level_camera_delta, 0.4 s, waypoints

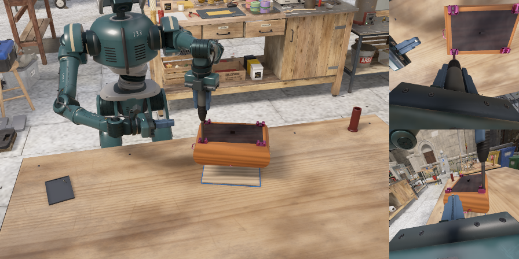R -110 756 1274, 96 8 28, 28 0 -96, 2. L 11 646 1204, 0 100 -1, 93 0 -37, 32. Base. Camera 994, -1 53 85, 100 3 0

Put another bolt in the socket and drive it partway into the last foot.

R500500500500500500498 L500494498502501499468 B500500500
